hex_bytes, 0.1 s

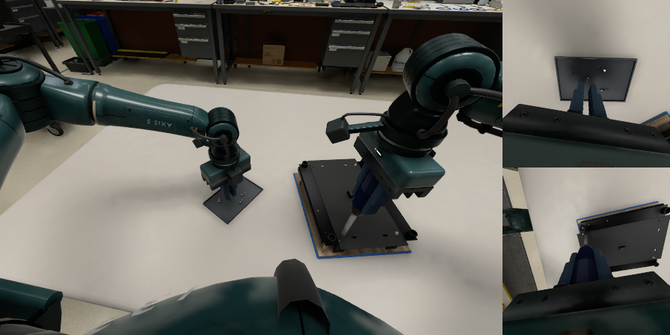R 197 289 214, 0 100 -1, -9 1 100, 29. L -58 439 344, 0 100 1, 79 0 62, 10. Base. Head 10 45. Camera 1236, 0 71 71, 100 0 0

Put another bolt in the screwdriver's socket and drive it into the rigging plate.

8027FF819800800800FFF800800800800800800E86800800800800800
